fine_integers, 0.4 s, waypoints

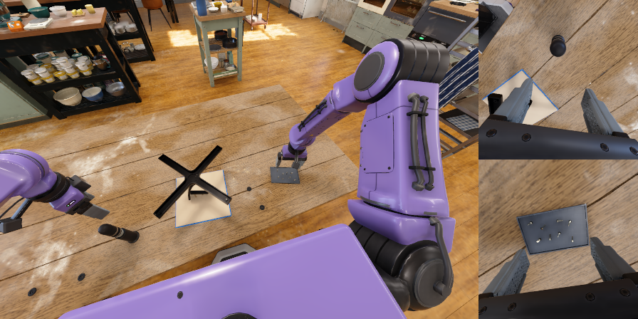R 449 -354 105, 0 0 -100, 30 95 0, 92. L 382 360 281, 1 -1 -100, 76 65 0, 74. Base. Camera 119 -19 757, 54 -15 -83, -27 -96 0
44942,-35440,10524,-4765,-31047,-37,9225,38211,36032,28057,13141,28440,-35,7377,0,0,0

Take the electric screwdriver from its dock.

44928,-35449,10414,-4737,-31047,-51,9225,35224,38248,27087,7885,30456,74,7376,4,0,1
